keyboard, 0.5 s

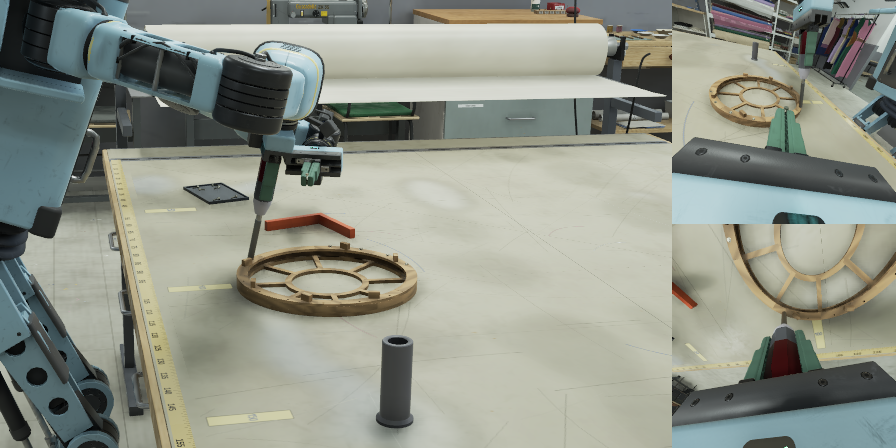R -111 460 1804, -19 97 17, 15 20 -97, 32. L -44 498 2025, -11 15 -98, -99 0 11, 2. Base. Camera 620, 1 28 96, 100 -2 0

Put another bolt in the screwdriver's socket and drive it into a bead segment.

R> d22 r2 s17 i7 j8 x32 L> x2
